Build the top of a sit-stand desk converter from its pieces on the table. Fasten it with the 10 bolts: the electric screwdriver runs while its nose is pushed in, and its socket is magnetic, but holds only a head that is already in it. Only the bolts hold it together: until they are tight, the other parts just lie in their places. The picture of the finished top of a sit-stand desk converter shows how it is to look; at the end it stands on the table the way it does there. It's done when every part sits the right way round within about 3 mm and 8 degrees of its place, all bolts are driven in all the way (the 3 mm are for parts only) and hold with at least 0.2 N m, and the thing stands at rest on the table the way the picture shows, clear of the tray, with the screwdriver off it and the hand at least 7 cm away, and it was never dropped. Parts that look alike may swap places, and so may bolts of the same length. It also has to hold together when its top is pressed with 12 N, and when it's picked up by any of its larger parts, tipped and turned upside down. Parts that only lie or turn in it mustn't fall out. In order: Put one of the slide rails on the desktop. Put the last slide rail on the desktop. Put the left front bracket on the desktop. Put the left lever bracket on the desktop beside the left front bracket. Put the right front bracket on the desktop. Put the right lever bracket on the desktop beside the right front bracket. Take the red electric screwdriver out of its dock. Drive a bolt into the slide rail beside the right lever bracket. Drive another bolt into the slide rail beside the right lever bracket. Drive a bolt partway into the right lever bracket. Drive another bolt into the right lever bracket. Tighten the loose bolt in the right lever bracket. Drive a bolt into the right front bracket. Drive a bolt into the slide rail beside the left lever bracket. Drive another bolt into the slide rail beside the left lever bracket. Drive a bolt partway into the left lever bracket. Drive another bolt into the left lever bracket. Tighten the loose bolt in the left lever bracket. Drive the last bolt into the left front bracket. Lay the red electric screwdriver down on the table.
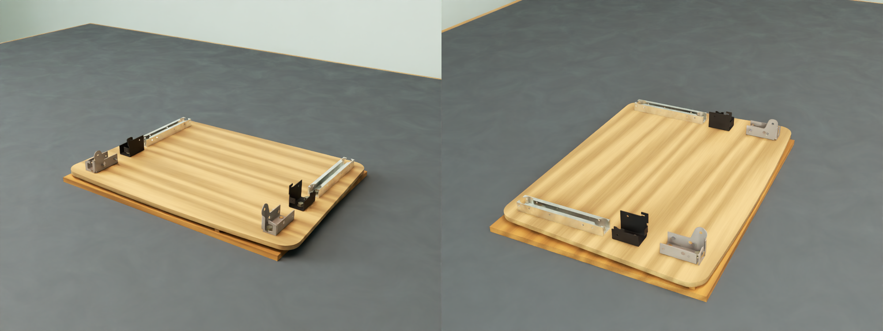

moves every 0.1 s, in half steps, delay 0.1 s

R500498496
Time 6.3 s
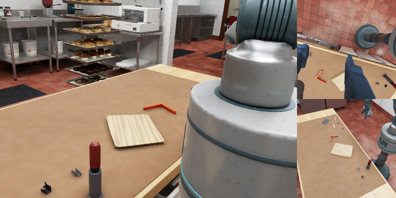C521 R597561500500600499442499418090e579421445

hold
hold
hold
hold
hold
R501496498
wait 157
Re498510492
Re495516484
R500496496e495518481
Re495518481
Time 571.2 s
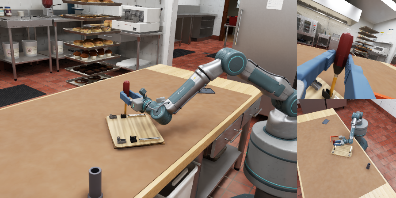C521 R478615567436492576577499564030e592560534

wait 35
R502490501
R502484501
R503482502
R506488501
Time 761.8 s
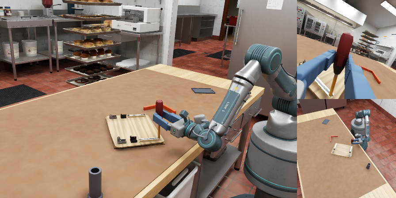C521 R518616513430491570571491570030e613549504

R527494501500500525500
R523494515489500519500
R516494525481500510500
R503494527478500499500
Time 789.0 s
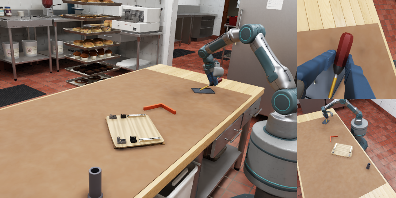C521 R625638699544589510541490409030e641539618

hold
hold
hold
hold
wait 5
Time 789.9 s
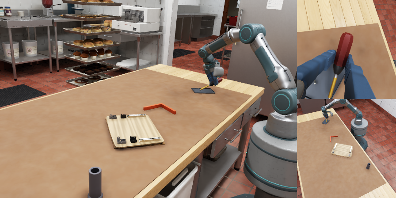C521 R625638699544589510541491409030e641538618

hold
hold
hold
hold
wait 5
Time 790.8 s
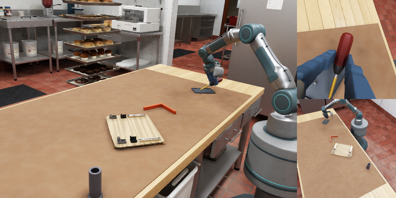C521 R625638699544589510541491409030e641538618

hold
hold
hold
hold
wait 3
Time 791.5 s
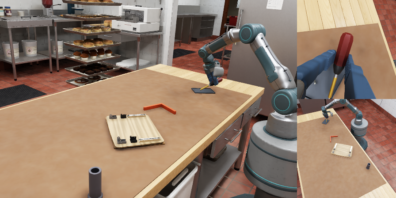C521 R625638699544589510541491409030e641538618

hold
hold
hold
hold
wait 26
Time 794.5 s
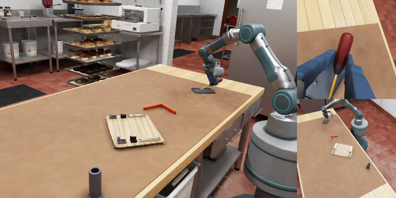C521 R625638699544589510541491409030e641538618

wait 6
R498492495
R495482488
R488466480
R483448470
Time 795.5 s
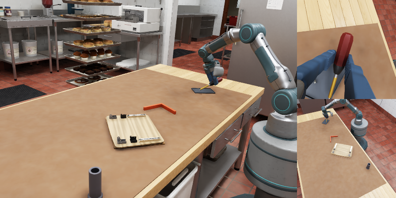C521 R625637698544589510541491409030e641538617

R474440460501496498500
R465450451504490493500
R455462441504484489500
R446472429506480485500
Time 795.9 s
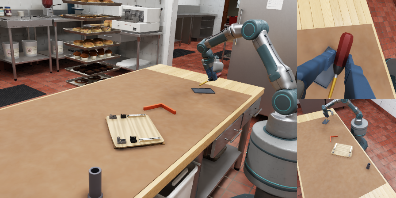C521 R620627691545588513544491411030e641532610

R439476425509476484500
R435476423511474485500
R433476424511474485500
R432476421512474486500
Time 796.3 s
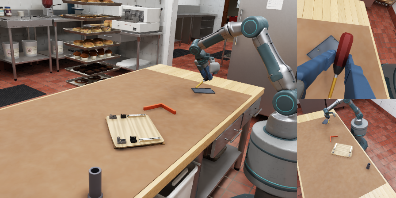C521 R607622676551581527558491419030e635527598

R431478418512474486500
R430478415514474487500
R430480415513474489500
R433484419513476489500
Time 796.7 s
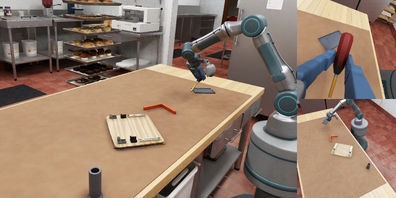C521 R592617659552572545572491431030e629525585

R436486421512476491500
R436484418514476492500
R432482412516474493500
R431482406516472493500
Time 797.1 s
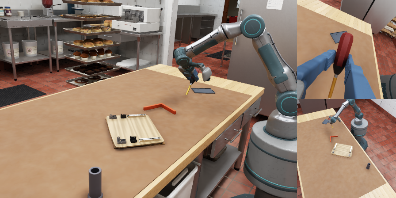C521 R577615642547563561583492444030e624525574

R432484405517472494500
R434484404517472494500
R434484404518472496500
R435482402518472496500
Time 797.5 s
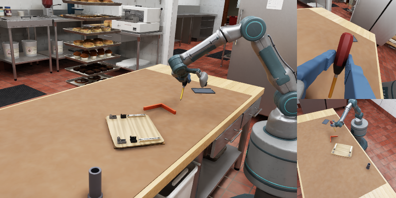C521 R561611622536552578592493462030e618527562

R437482403517472498500
R440484407516472500500
R443486409516472500500
R440486402516472500500
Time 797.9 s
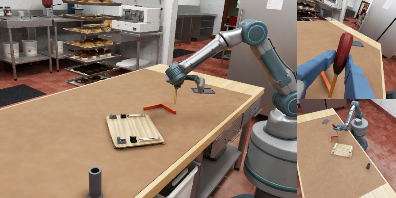C521 R545608599517539591599495483030e614531546

R438486397518470501500
R441490396519470504500
R444492395519468504500
R445490394517468503500
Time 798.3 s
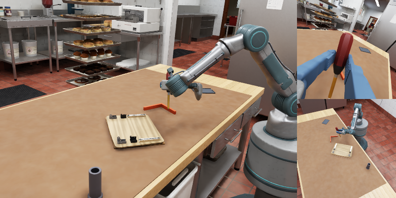C521 R533606579499528596600496502030e611535537

R447490393516468504500
R451490399515470506500
R455492404514470508500
R454494401514470508500
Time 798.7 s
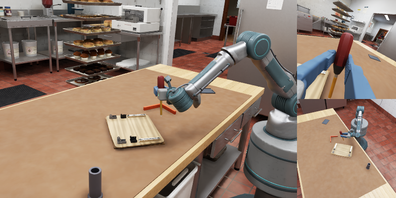C521 R521605557477516596597498524030e609541525

R453494396516468509500
R452496393516466509500
R454496394513464510500
R457492396513464510500
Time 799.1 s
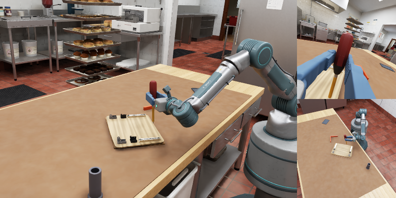C521 R511605534455504589589499545030e608547514

R460494402513466510500
R467500415510470510500
R476506436507478508500
R487512465504486505500
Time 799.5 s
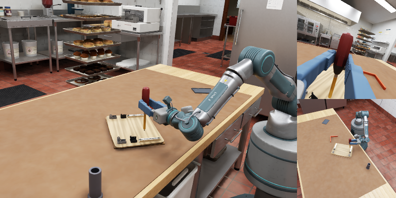C521 R502605513435493576576500565030e608553507

R495514488
R500516500502498501500
R501514503
R501510503
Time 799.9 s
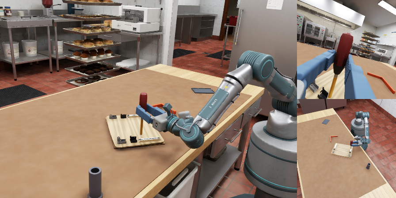C521 R500608508431490571572500570030e607557504

R501504503
R502500501
hold
hold
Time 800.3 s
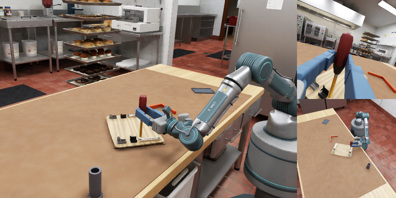C521 R500611508431490571572500570030e606558504

hold
hold
hold
hold
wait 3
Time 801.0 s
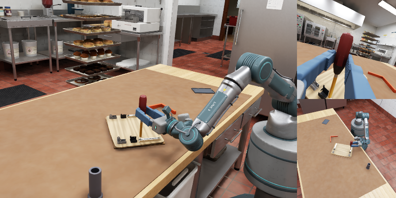C521 R500611508431490571572500570030e606558504

hold
hold
hold
hold
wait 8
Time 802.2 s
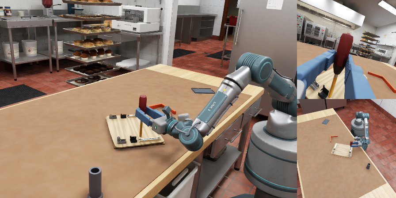C521 R500611508431490571572500570030e606558504

hold
hold
hold
hold
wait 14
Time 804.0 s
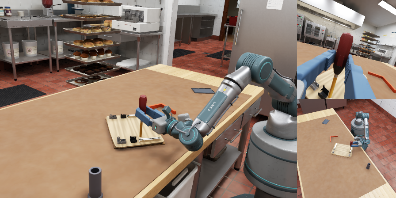C521 R500611508431490571572500570030e606558504

R503498502
R503500504
R503504504
R502508501
R502510501
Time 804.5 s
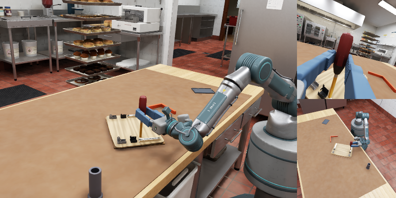C521 R500612509431490571572500570030e606559504

R503508502
R503504502
R503502502
R503502499
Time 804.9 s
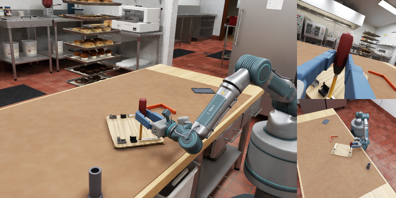C521 R499614509431490571572500570030e605560504

R503504499
R504504500
R503502502
hold
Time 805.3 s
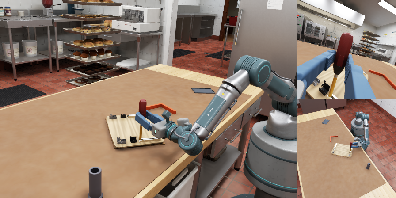C521 R500616509431489571572500570030e605561503

R502500501
hold
R503500499
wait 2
R503500502
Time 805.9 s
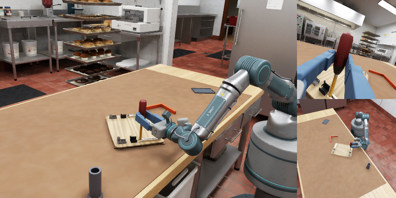C521 R500616509431489571572500570030e605561503

hold
hold
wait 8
R502502501
R502504501
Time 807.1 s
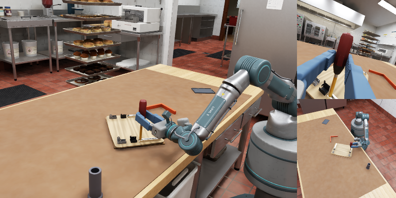C521 R500616509431489571572500570030e605561503

R502506501
R502508501
R502506501
R503502499
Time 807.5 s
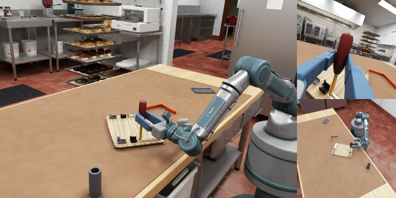C521 R500617509431490571572500570030e605562503

hold
R504502500
R503504502
hold
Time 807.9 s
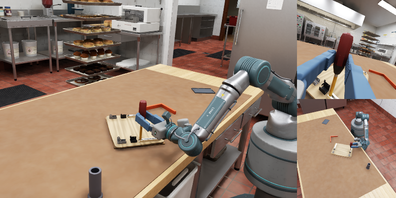C521 R500616509431489571572500570030e605562503

hold
hold
hold
hold
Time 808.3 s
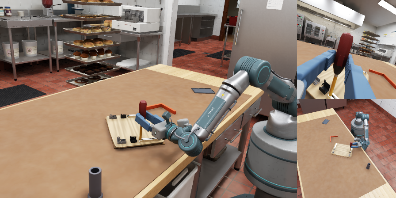C521 R500617509431489571572500570030e605562503

hold
hold
hold
hold
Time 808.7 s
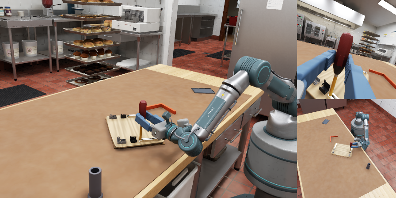C521 R500617509431489571572500570030e605562503

hold
hold
hold
hold
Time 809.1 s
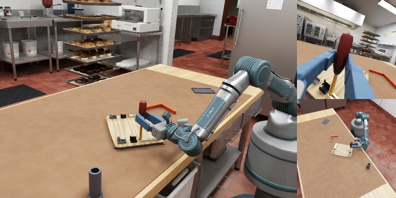C521 R500617509431489571572500570030e605562503

R502504501
hold
R503502502
hold
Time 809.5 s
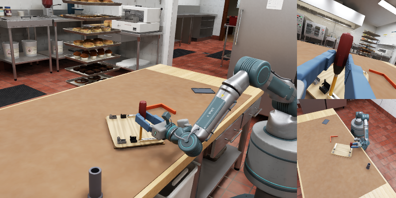C521 R500617509431489571572500570030e605562503

hold
hold
R502502501
hold
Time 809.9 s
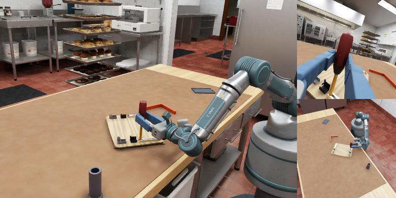C521 R500617509431489571572500570030e605562503

R502504501
hold
R503502502
hold
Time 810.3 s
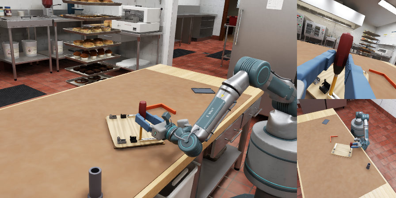C521 R500617509430489571571500570030e604562503

hold
hold
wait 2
R502504501
hold
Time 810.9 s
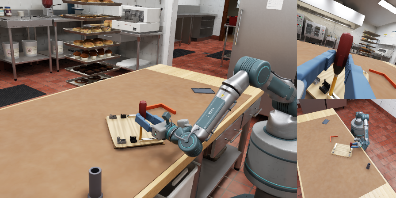C521 R500617509431489571572500570030e605562503

hold
R503502502500500500500
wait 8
R503502499
R500496500
R497492498502500497500
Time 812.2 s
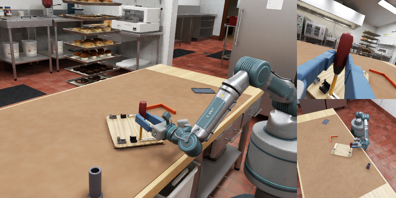C521 R500617509431489571572500570030e605562503

R490490494504500489500
R488490489510500487500
R503490486512498500500
R518490487512498516500
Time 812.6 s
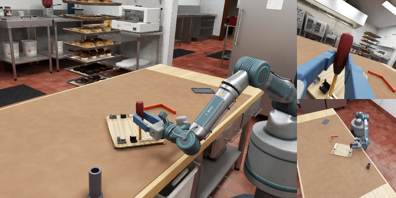C521 R497616507430491571572491569030e604562503

R527490497502498522500
R525494509492500523500
R516496520482500515500
R506500526477500503500
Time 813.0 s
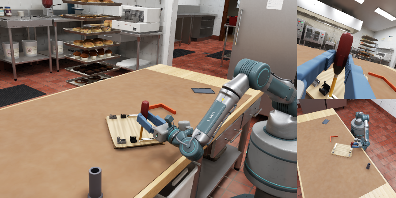C521 R502616507431481570571502570030e604564502

R494496524477500492500
R487496516485500485500
R490492497502500488500
R495490484516500495500
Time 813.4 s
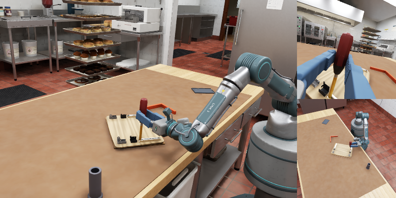C521 R500616511431494572572506569030e606558505

R500492484
R503494495506500501500
hold
hold
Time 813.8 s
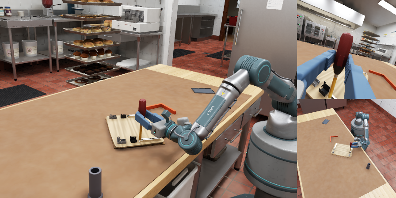C521 R499615509431490571572500570030e605561503

hold
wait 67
R502490501
R502482501
R505466507
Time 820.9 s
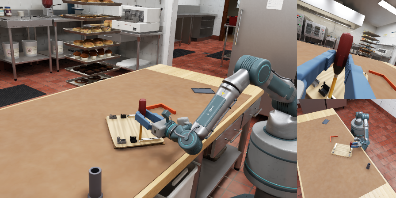C521 R499614509431490571572500570030e605561503

R510448519497502501500
R524448548489510503500
R542464581478522506500
R563484608469534510500
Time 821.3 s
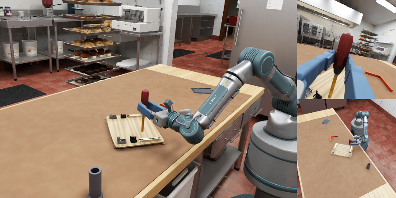C521 R503606516434493575575504566030e608553507

R580498624463546514500
R588510629462550515500
R589518632461552517500
R597524630461556522500
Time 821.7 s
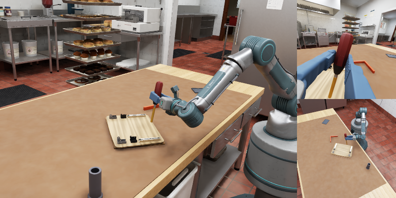C521 R519607542460509591589526536030e611543516

R605528625461560524500
R606528614463560525500
R602528600468560525500
R598528587469560526500
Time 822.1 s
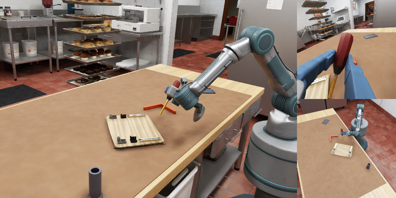C521 R543614570500534594586548482030e614534532

R594528578472560526500
R589526570475560528500
R584526563477560529500
R576524556477560529500
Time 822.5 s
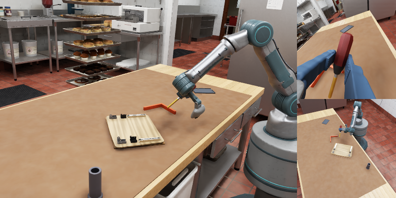C521 R559620583526551582563555445030e616529542

R570524551480562528500
R562524546483562527500
R552524543483562527500
R546522541484564525500
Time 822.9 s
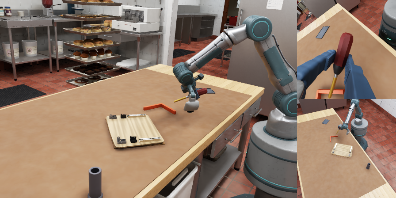C521 R573626594546569556519554418030e620525554

R538520542486564524500
R530516544486564524500
R522512547486564524500
R512510548489564524500
